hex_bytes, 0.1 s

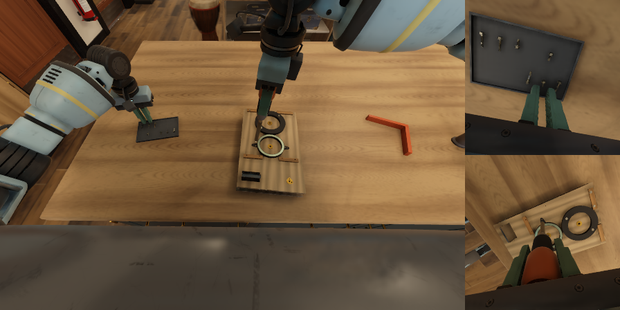R 76 266 300, -2 100 0, 27 0 96, 37. L -317 448 421, 0 100 0, -98 0 -19, 11. Base. Camera 473, 0 86 51, 100 0 0

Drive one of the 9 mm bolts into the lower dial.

800800800800800800FF2800800800800800800E5A800800800
